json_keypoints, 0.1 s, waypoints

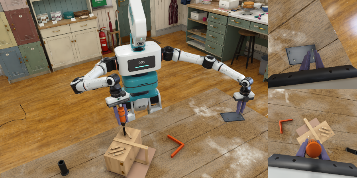R 537 -237 1037, 26 6 -96, 21 -98 0, 37. L 452 656 797, 0 0 -100, 19 98 0, 18. Base. Camera 1455 -338 1854, -82 16 -55, 25 97 -8
{"right": {"points": [504.8, -243.4, 1152.4, 530.6, -208.9, 1036.9, 542.4, -264.5, 1036.9]}, "left": {"points": [451.9, 656.3, 917.0, 455.6, 674.8, 797.0, 448.2, 637.7, 797.0]}, "base": [0.0, 0.0, 0.000]}

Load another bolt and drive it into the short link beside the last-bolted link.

{"right": {"points": [505.5, -244.1, 1154.6, 534.4, -226.7, 1039.0, 538.7, -246.7, 1038.8]}, "left": {"points": [451.5, 656.0, 918.1, 455.3, 674.9, 798.1, 447.7, 636.9, 798.2]}, "base": [-0.1, 0.0, 0.000]}
